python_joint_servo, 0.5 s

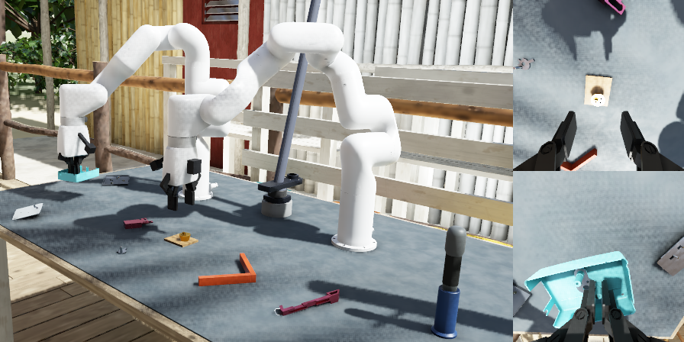R joints 38 -1 -72 139 -1 41 -128, 404 -561 111, 1 0 -100, 100 8 1, 8. L joints 108 25 -66 122 30 51 -57, 396 -19 119, 0 -1 -100, -99 -14 0, 60. Camera 1287 1016 518, -74 -64 -22, -66 75 4
right.servo_j([0.658, -0.025, -1.251, 2.421, -0.023, 0.723, -2.227])
right.gripper.move(0.008)
left.servo_j([1.888, 0.432, -1.154, 2.124, 0.519, 0.896, -1.001])
left.gripper.move(0.060)

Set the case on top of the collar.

right.servo_j([0.661, -0.314, -0.969, 2.573, -0.354, 0.785, -1.954])
right.gripper.move(0.000)
left.servo_j([2.304, 0.290, -1.646, 2.004, 0.317, 1.176, -0.596])
